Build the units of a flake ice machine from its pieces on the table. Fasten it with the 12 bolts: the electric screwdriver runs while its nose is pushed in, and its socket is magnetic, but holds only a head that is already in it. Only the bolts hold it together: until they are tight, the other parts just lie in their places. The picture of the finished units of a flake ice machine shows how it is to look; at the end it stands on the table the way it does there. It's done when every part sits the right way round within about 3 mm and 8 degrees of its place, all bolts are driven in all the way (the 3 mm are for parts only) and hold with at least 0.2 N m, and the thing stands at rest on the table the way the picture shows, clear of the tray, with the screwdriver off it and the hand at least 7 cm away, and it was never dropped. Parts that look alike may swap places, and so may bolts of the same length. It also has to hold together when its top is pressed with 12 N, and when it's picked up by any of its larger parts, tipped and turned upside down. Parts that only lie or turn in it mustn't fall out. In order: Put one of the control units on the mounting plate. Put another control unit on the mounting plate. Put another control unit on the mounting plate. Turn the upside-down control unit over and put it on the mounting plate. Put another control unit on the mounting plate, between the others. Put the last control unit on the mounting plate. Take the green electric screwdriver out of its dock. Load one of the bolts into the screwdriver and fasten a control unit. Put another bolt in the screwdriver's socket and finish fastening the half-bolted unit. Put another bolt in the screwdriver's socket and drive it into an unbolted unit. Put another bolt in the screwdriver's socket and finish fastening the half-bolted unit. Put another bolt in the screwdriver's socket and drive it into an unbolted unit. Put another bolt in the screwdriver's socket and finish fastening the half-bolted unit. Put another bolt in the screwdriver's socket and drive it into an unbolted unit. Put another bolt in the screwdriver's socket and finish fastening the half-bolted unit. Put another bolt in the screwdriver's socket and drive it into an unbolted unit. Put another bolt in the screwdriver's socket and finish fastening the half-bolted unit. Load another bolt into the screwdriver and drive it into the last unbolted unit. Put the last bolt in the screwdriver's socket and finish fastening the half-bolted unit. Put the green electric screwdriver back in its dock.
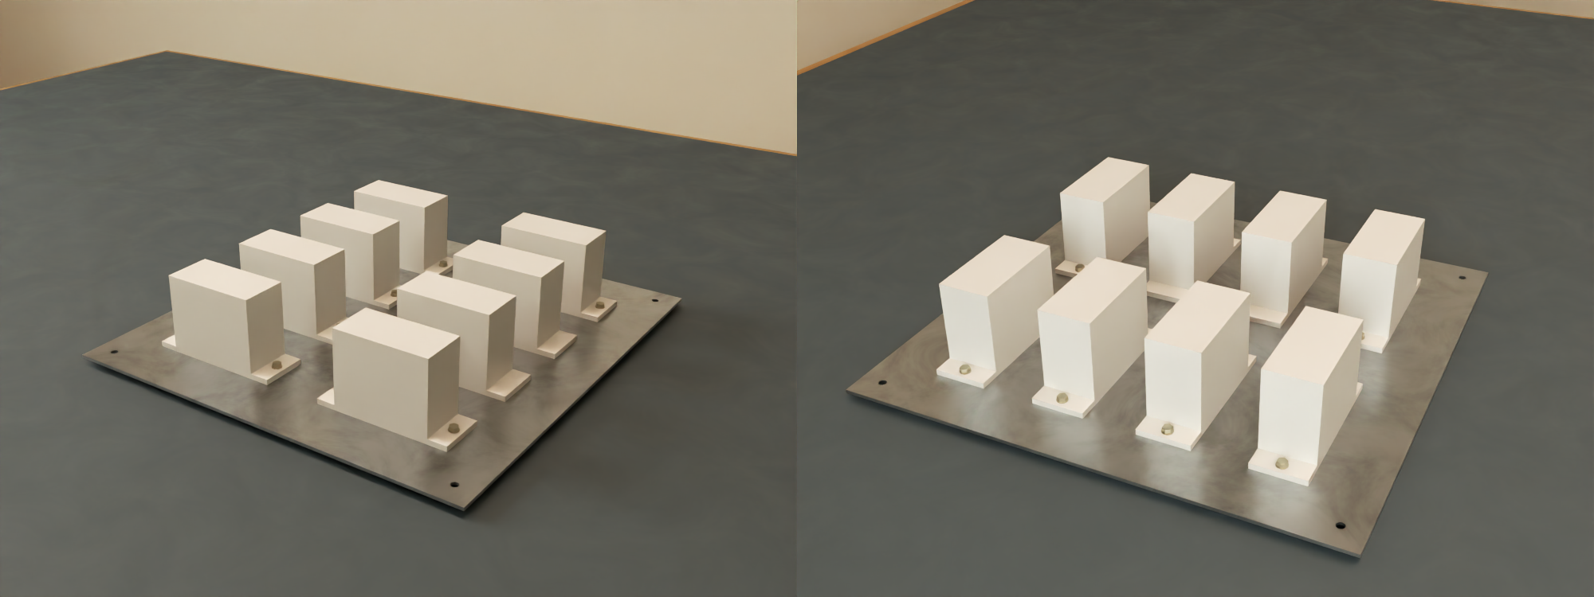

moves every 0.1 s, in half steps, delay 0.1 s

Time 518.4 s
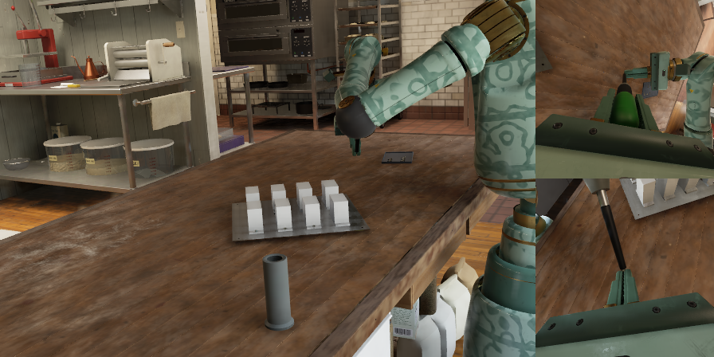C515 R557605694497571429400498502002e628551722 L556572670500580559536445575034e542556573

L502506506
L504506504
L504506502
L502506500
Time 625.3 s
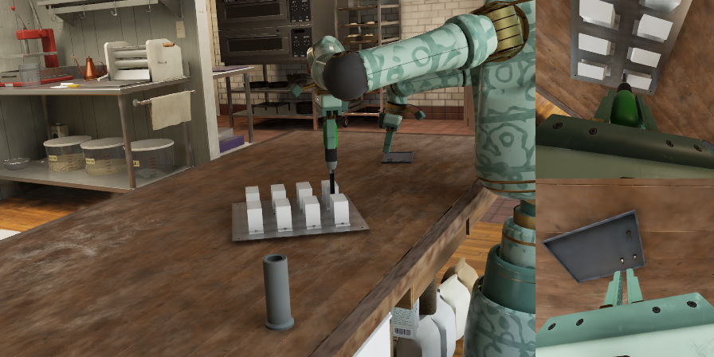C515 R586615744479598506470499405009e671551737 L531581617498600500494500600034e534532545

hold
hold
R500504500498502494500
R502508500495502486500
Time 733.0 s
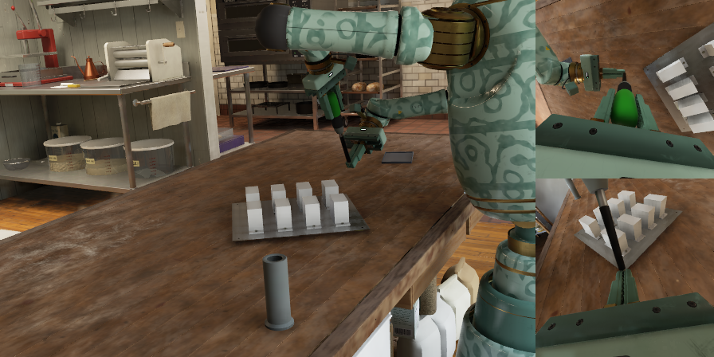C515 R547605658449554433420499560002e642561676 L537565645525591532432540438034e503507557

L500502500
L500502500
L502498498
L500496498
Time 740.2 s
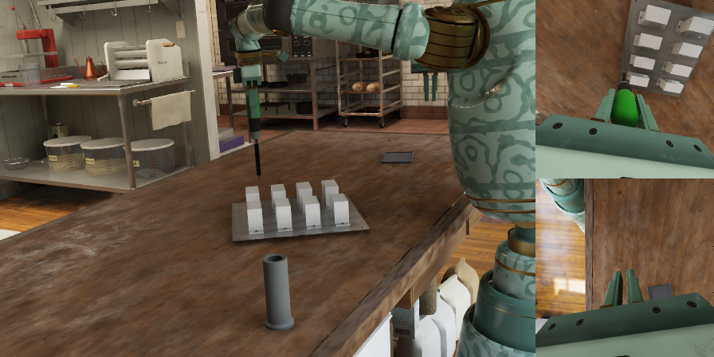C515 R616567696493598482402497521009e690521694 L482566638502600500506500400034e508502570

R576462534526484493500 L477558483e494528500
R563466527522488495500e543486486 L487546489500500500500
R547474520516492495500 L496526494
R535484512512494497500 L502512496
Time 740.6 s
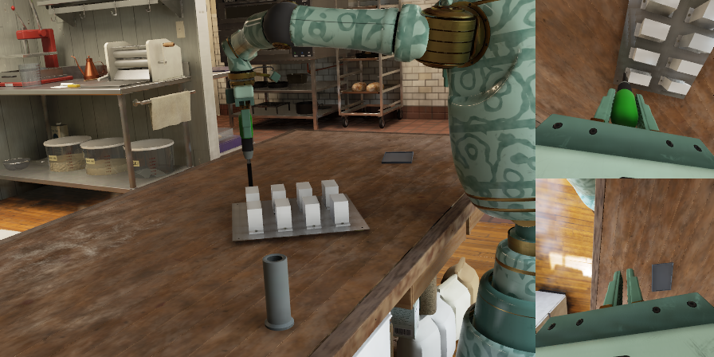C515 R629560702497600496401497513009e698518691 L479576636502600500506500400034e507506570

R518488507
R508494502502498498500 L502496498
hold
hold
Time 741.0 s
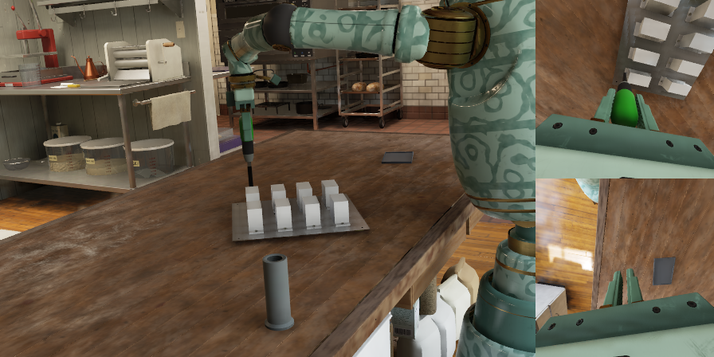C515 R632558704498600500401498510009e702517690 L479576635502600500506500400034e507507570

hold
hold
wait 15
L502498496
L504500494
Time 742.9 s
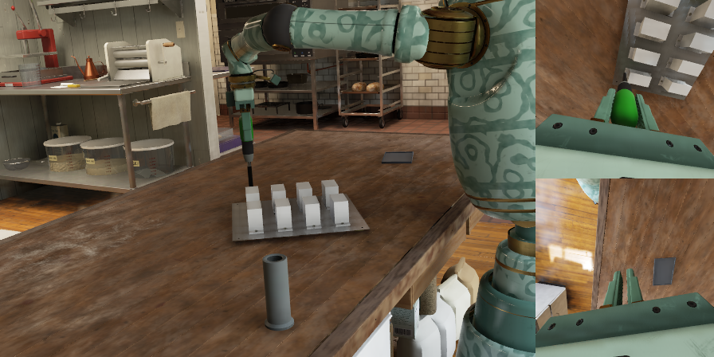C515 R632559704499600500401499510009e702517690 L479576636502600500506500400034e507507570

L504500494
L502500494
L502500496
L502500498
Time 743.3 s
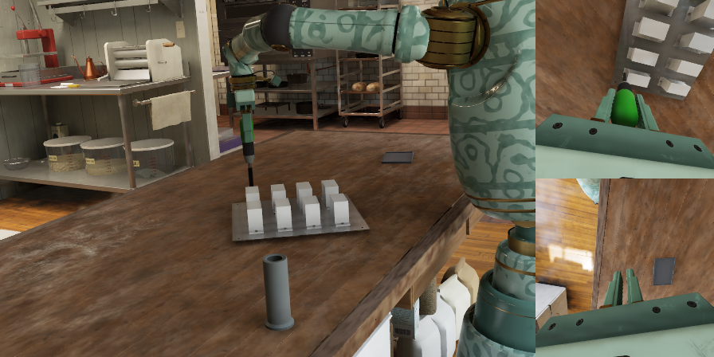C515 R632559704499600500401499510009e702517690 L480577634502600500506500400034e506507568

L500500498
hold
hold
L502498498
hold
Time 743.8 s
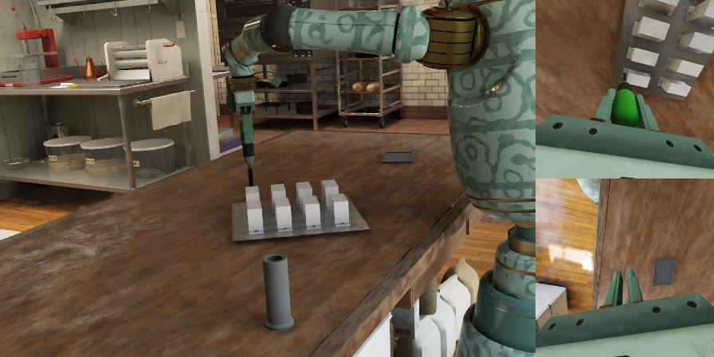C515 R632558704499600500401499510009e702517690 L479578634502600500506500400034e506508568

hold
L502498500
hold
L500498500
L500500498
hold
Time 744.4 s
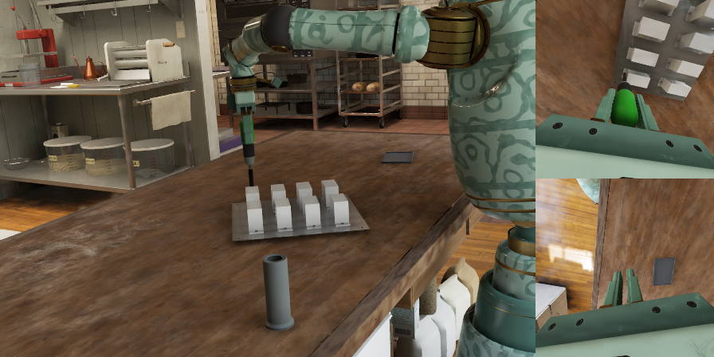C515 R632559704499600500401499510009e702517690 L480578634502600500506500400034e506508568

L502502500
L500502500
L500502500
L500502500
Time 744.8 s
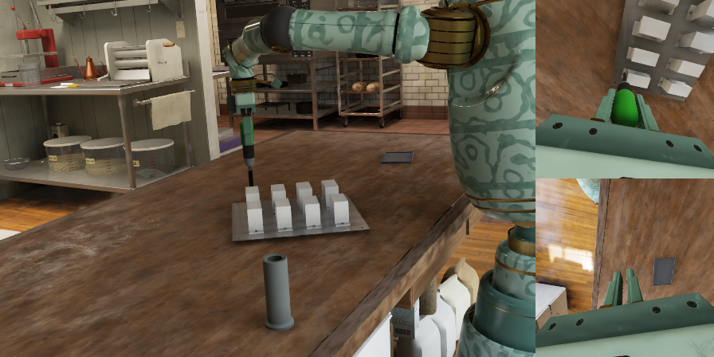C515 R632558704499600500401499510009e701517690 L480579634502600500506500400034e506508569

L502502500
L502502500
L502502500
L500498500
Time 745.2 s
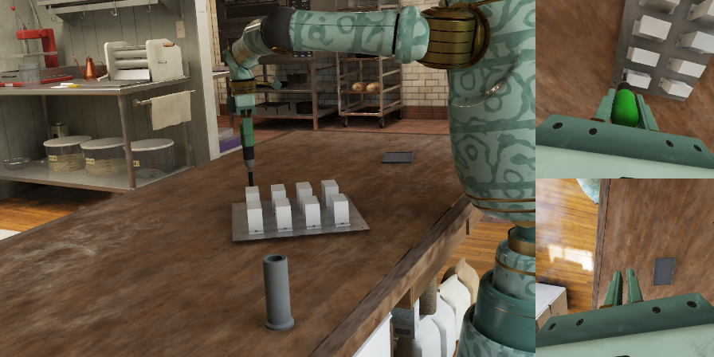C515 R632558704499600500401499510009e701517690 L480580634502600500506500400034e506509569

hold
hold
hold
hold
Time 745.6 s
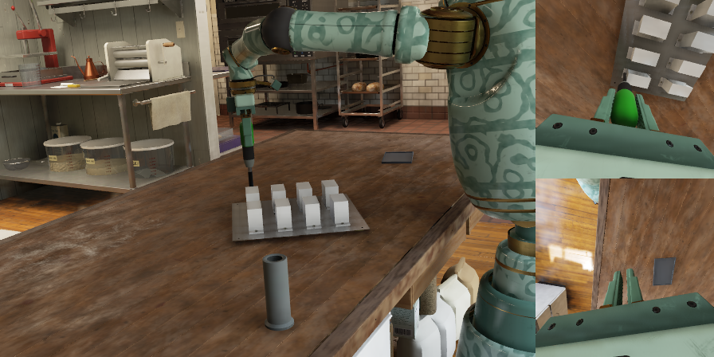C515 R632559704499600500401499510009e701517690 L479580634502600500506499400034e506509569

hold
hold
hold
hold
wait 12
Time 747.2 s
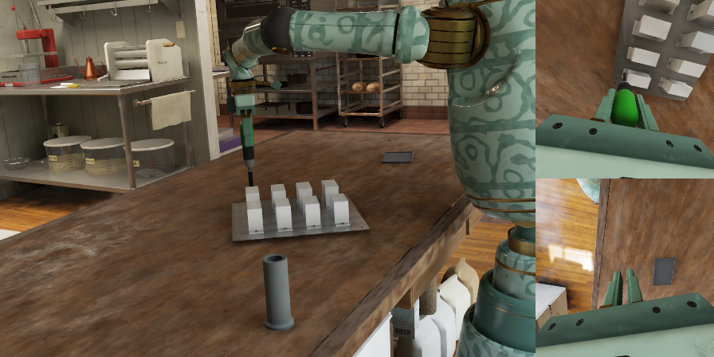C515 R632558704499600500401499510009e702517690 L479580634502600500506499400034e506509569

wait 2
L502502500
L502506500
L502508500
L500508500
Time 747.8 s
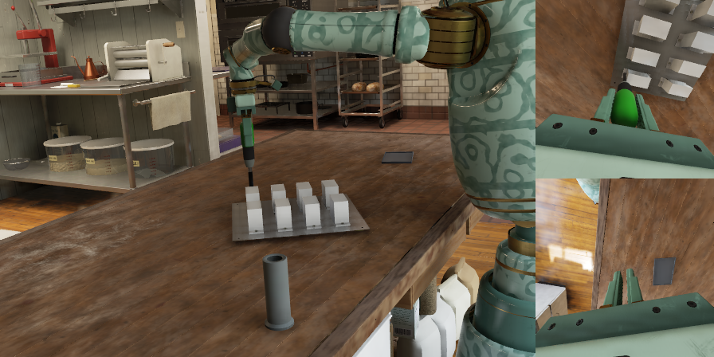C515 R632558704498600500401499510009e702517690 L480580634501600500506500400034e506509569

L500508500
hold
hold
hold
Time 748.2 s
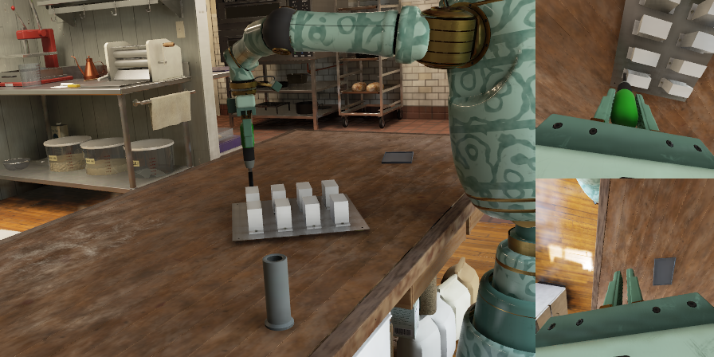C515 R632558704498600500401499510009e701517690 L480580634501600499506499400034e506509569

hold
hold
Le496524492
L500508500
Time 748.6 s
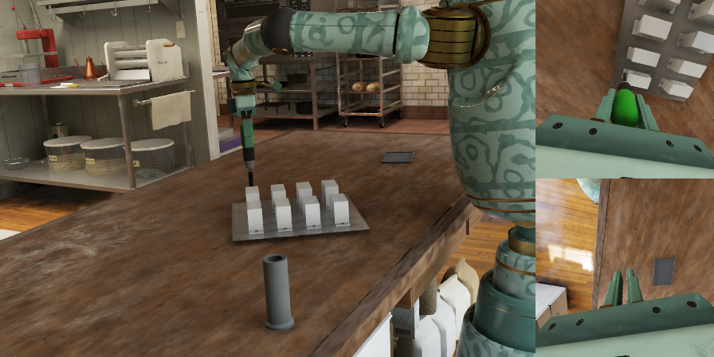C515 R632558704499600500401499510009e701517690 L480580634501600499506499400034e506509569

hold
hold
L500508500
hold
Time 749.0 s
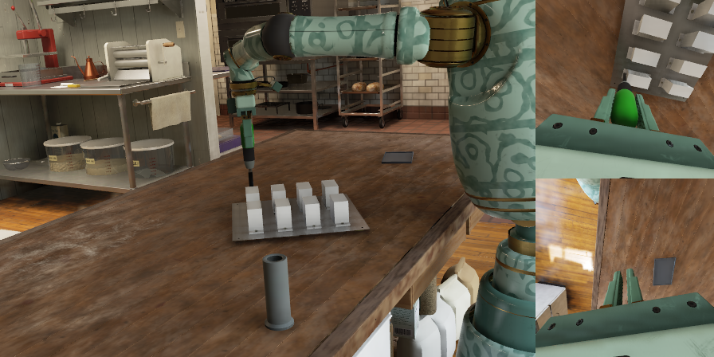C515 R632558704499600500401499510009e702517690 L480581634501600499506499400034e506512568

L500508500
hold
L500510500
hold
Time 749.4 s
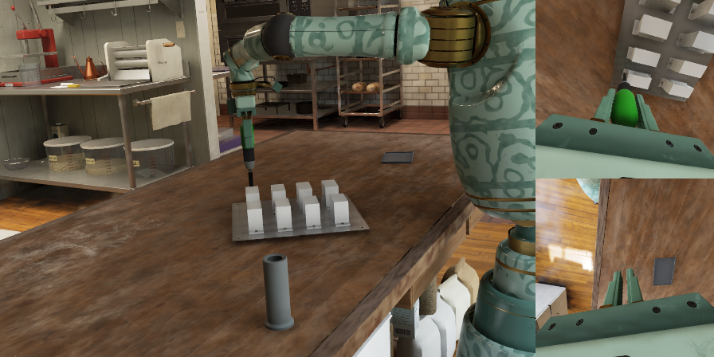C515 R632558704498600500401499510009e702517690 L480581634501600499506499400034e506512569

hold
hold
hold
hold
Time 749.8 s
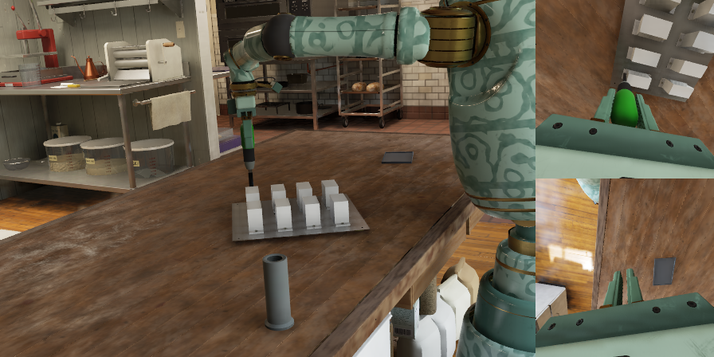C515 R632558704498600500401499510009e702517690 L480581634501600499506499400034e506512569

hold
L500510500
hold
hold
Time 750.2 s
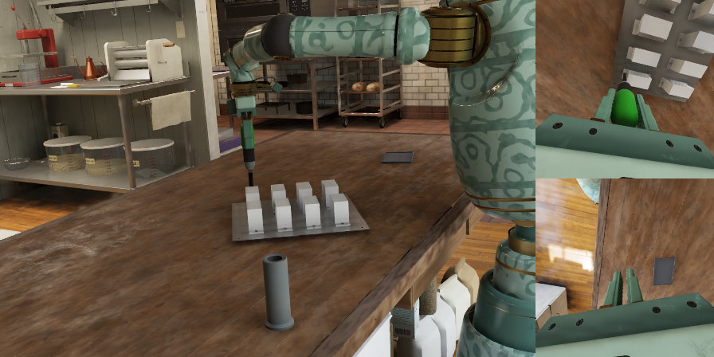C515 R632558704498600500401499510009e702517690 L480581634501600499506499400034e506512569

hold
hold
hold
hold
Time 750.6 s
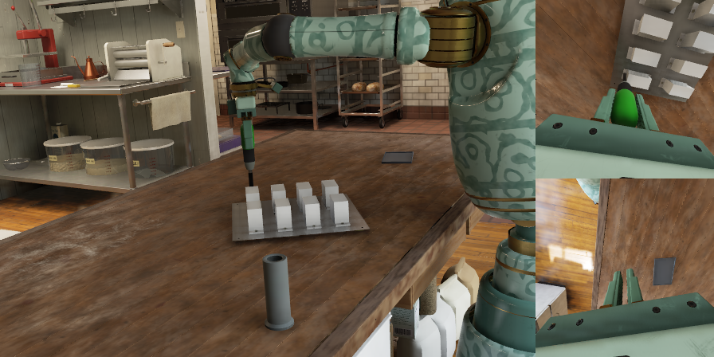C515 R632558704498600500401499510009e702517690 L480581634501600499506499400034e506512569

hold
L500510500
hold
hold
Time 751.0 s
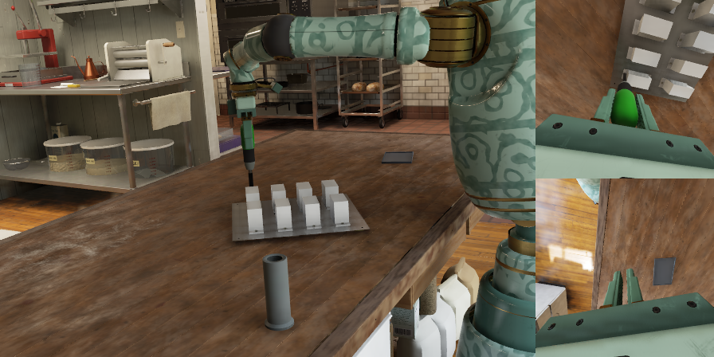C515 R632558704498600500401499510009e702517690 L480581634501600499506499400034e506512569

hold
hold
hold
hold
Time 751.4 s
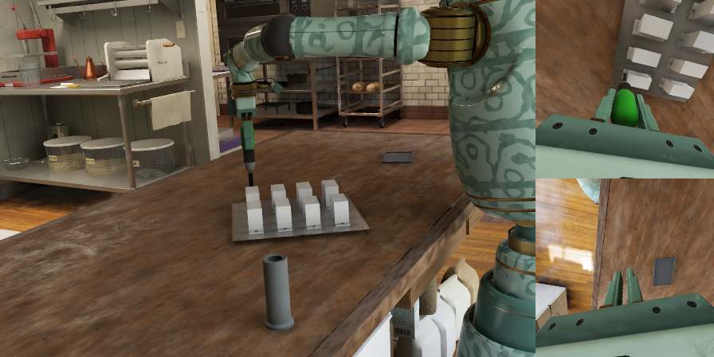C515 R632558704498600500401499510009e702517690 L480582634501600499506499400034e506512569

hold
hold
hold
L500510500
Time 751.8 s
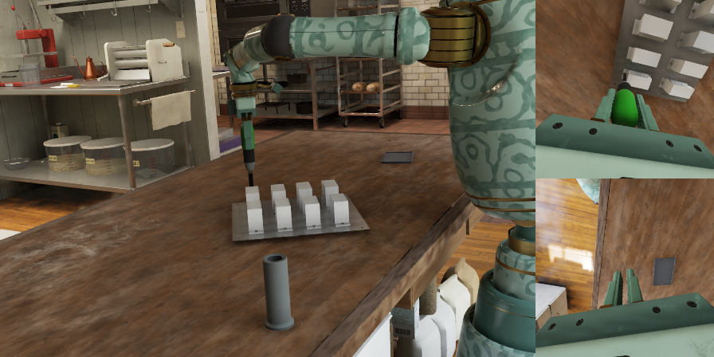C515 R632558704498600500401499510009e702517690 L480582634501600499506499400034e506513569

hold
hold
hold
hold
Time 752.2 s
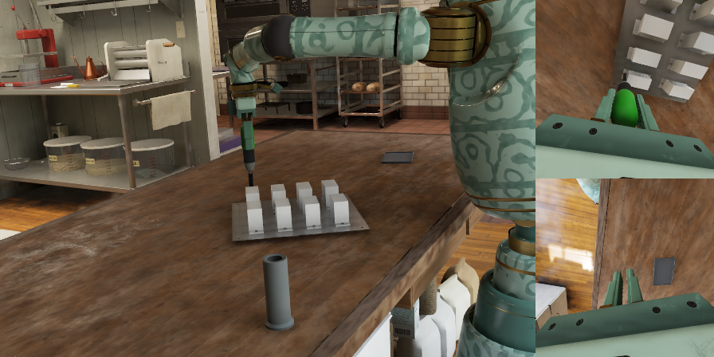C515 R632558704498600500401498510009e702517690 L480582634501600499507499400034e506513569

hold
hold
hold
hold
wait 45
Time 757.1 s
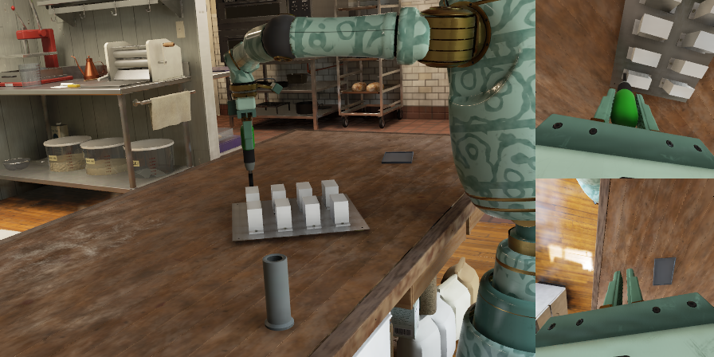C515 R632558704498600500401498510009e702517690 L480582634501600499506499400034e506513569

hold
hold
hold
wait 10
L500504500
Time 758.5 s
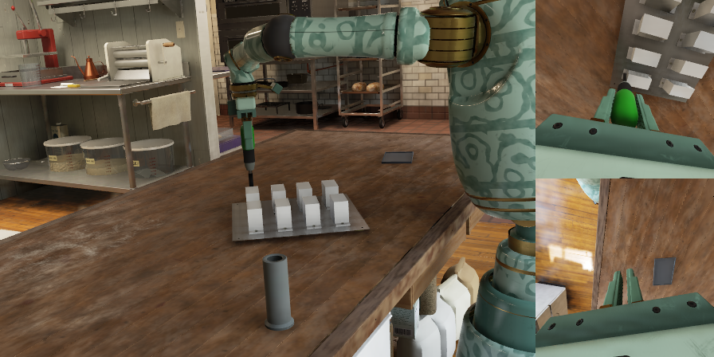C515 R632558704498600500401498510009e702517690 L480582634501600499506499400034e506513569

L500484502
L500458506
L497424512
L492394510
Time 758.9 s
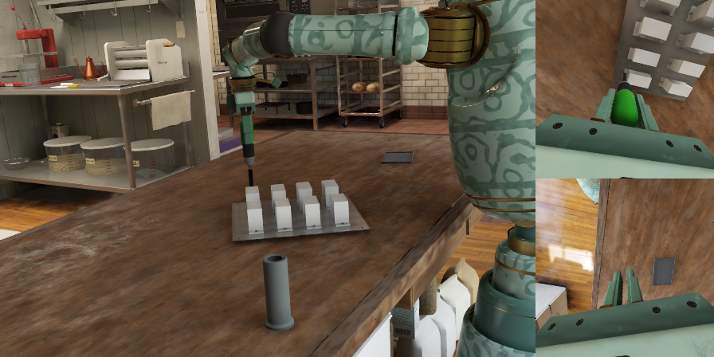C515 R632558704499600500401499510009e702517690 L479574636502600500506500400034e506509569

L492386504500496500500
L488392493500494500500
L479398473500492500500
L472404453500492500500
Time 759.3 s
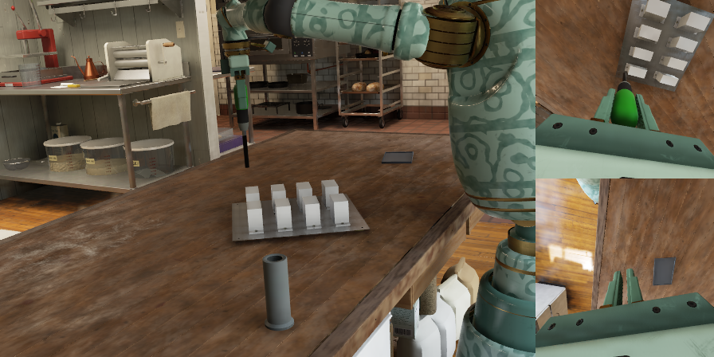C515 R632558704499600500401499510009e702517690 L477553635502600500509500400034e508501570

L467418432500492500500
L464434418500492500500e493466440
L463452406498492500500
L463466398498492500500
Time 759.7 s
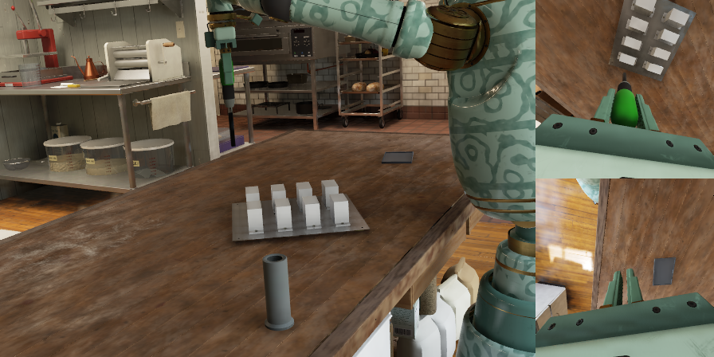C515 R632559704498600500401499510009e701517690 L470538621502600501515501401034e507493561

L465476396500492500500
L469488393500492500500
L471496391498492500500
L471502393498492500500
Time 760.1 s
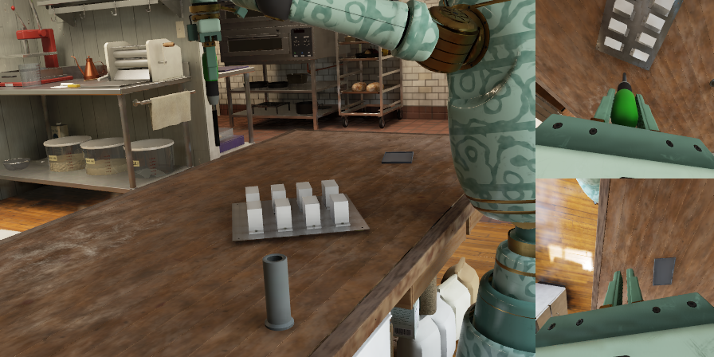C515 R632558704498600500401499510009e701518691 L463534599501600501521501402034e505492543

L469504393500492500500
L469504391500492500500
L469506393500490500500
L471512393498492500500
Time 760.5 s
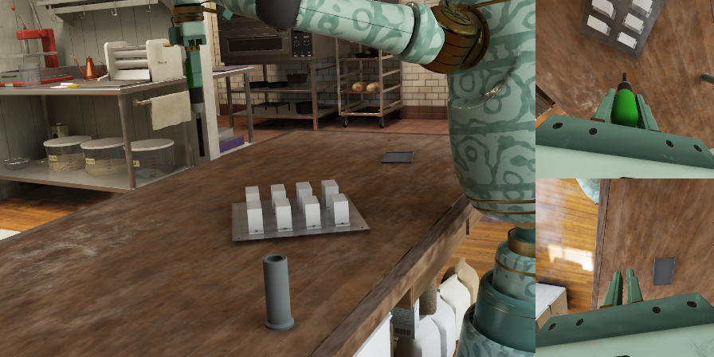C515 R632558704498600500401499510009e701518691 L455535574501600501527501404034e505498524

L473518393498492500500
L475522393498492500500
L473524393500492500500
L471524393500492500500
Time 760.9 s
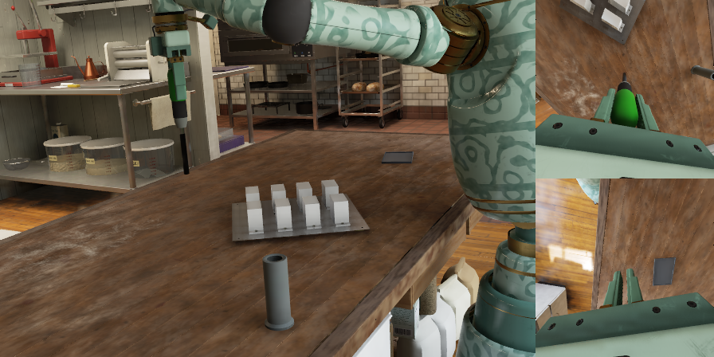C515 R632558704499600500401499510009e701518691 L450539554501600501532500405034e507502515

L471524397498492500500
L473524403498492500500
L478520411500492500500e509508480
L482516419500494500500
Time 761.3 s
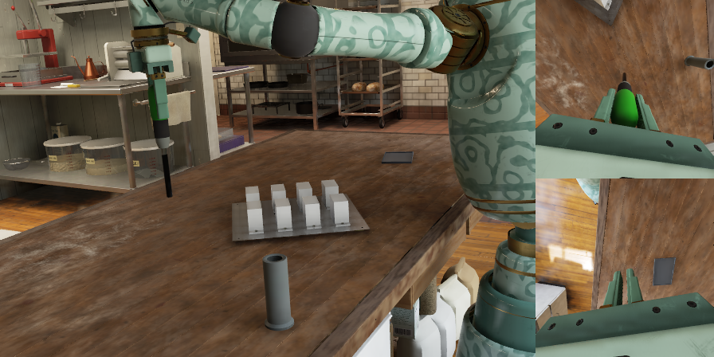C515 R632558704499600500401499510009e701518691 L444545533502600501538500407034e509508508

L487510439498496502500
L490508462
L493502484500498500500
L498498496500498500500
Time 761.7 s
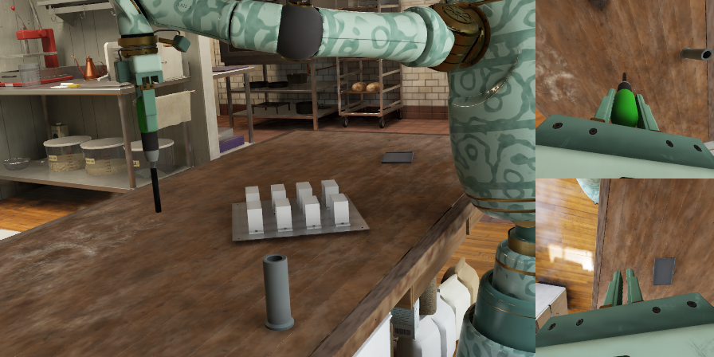C515 R632559704499600500401499510009e702517690 L441548521502600501541500409034e510508506

hold
hold
L502498500
B499496506
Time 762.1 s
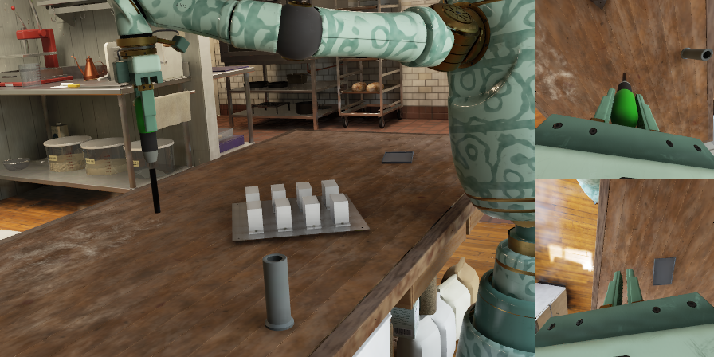C515 R632558704499600500401499510009e702517690 L441547521501600501541500409034e510508506

B496488520
B493477536
B491467550
B490461561
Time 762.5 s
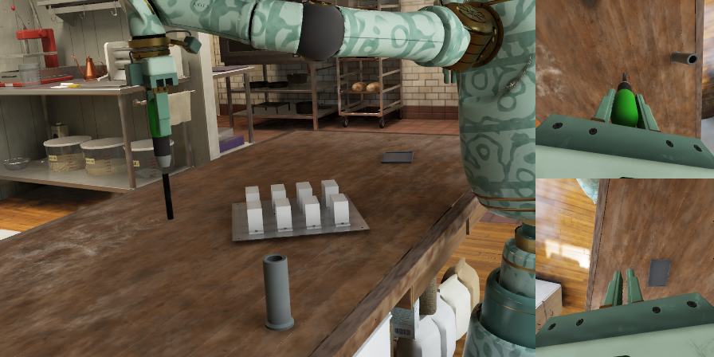C515 R628558706499600500400499503009e699517696 L451548509502600501548500412034e518508501

B490458567
B490458566
B490461560
B491469548
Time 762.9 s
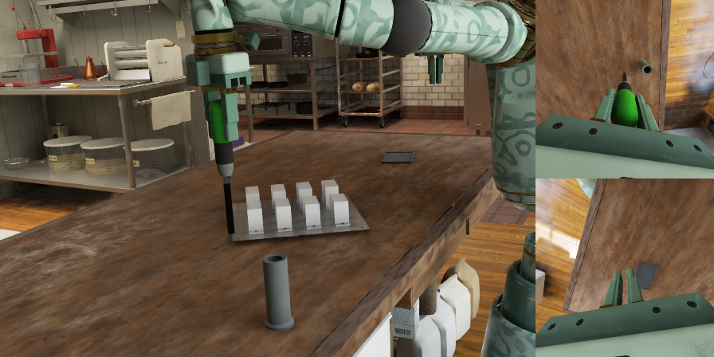C515 R618558710499600499401499484009e690517713 L481548483501600501563500423034e548509488

B494479533
B497490515
hold
hold
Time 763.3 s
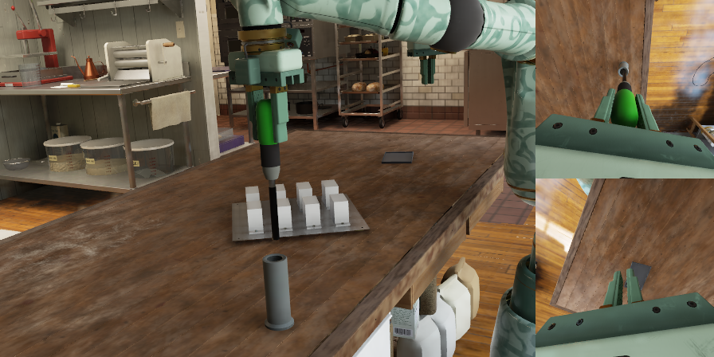C515 R613558711499600499403499476009e683517722 L495547474501600501569500428034e565509483

hold
hold
hold
hold
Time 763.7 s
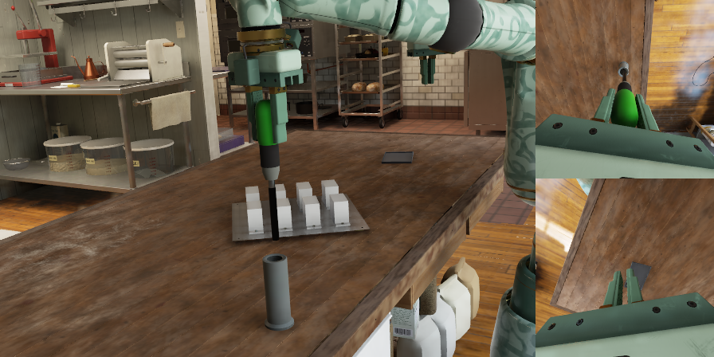C515 R614558711499600499403499476009e683517722 L495547474501600501569500428034e565509483

hold
hold
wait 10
L500506500
L496528502
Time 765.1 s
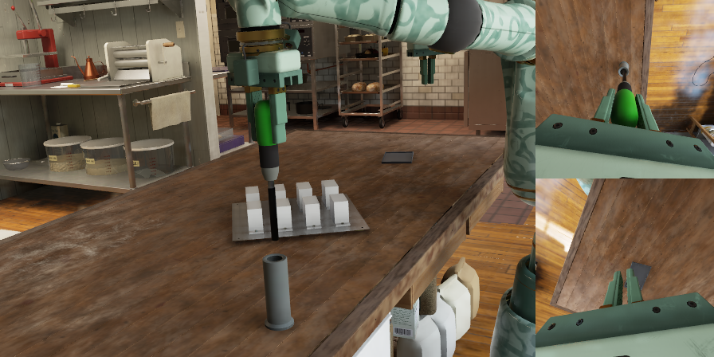C515 R613558711499600499403499476009e683517722 L495548474501600501569500428034e565509483

L496550504
L498562500
L502566498
L502566498
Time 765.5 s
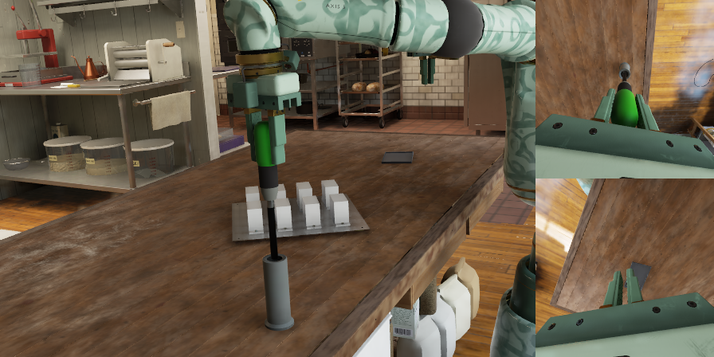C515 R613558711499600499403499476009e683517722 L494557475501600501569500428034e566511482

L502564498
L502558498
L502550500
L500540500
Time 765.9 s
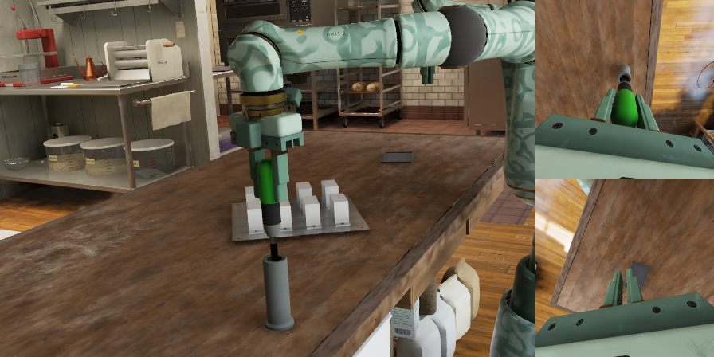C515 R613558711499600499403499476009e683517722 L494573474501600501569500428034e566515481

L500528500
hold
L502500498
hold
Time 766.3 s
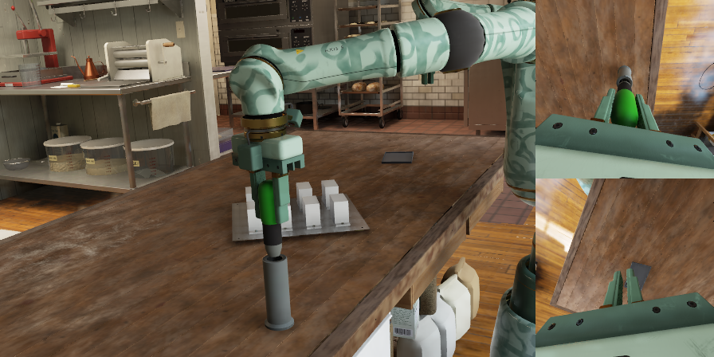C515 R613558711499600499403499476009e683517722 L494578474501600501569500428034e566516482

hold
L500498500
L500502502
L502506502
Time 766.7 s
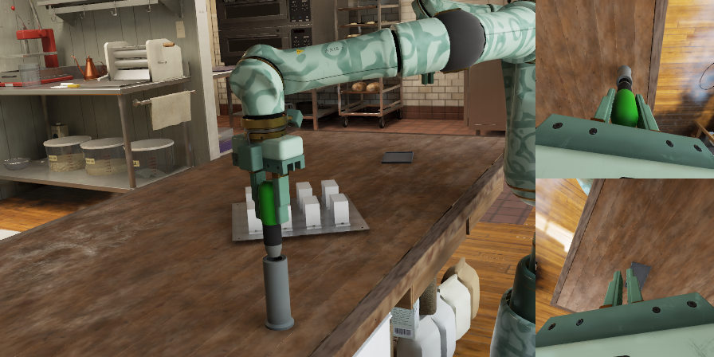C515 R613558711499600499403499476009e683517722 L494579474501600501569500428034e566516482

L502508502
L502508500
L500508500
L500508500
